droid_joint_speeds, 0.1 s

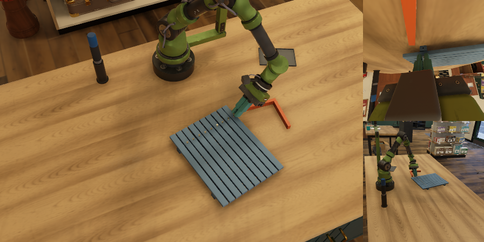R joints -30 37 11 109 -67 80 -55, 332 113 41, 8 -64 -76, 98 19 -5, 6. Camera 1026 -385 1171, -53 22 -82, 38 92 -1

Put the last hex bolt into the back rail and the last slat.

[-0.01, 0.01, 0.01, -0.01, 0.00, 0.01, 0.01, 0.87]
